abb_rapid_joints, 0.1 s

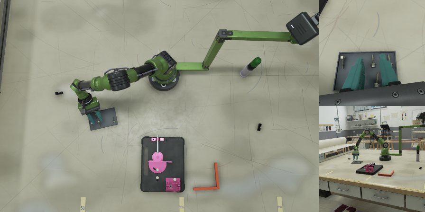R joints 48 44 -35 106 47 87 10, 249 -348 49, 63 25 -73, 37 -93 0, 32. Camera 417 -34 1364, -18 1 -98, 0 100 1
MoveAbsJ [47.6,43.8,-34.7,105.6,46.6,87.2,10.0], vmax, fine, tool0;
g_MoveTo 31.6;

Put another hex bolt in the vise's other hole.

MoveAbsJ [47.1,45.0,-34.5,106.5,49.8,85.4,10.0], vmax, fine, tool0;
g_MoveTo 20.4;
